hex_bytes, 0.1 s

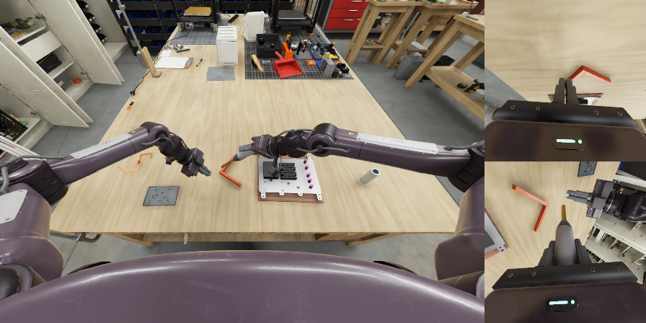R 15 493 394, -70 61 37, -70 -70 -17, 36. L -157 631 375, 48 88 -1, 14 -6 99, 3. Base. Head 0 55. Camera 721, 0 82 57, 100 0 0

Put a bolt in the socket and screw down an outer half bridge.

800800800800800800FFF77E82A8108017BA77DFFF800800800800800
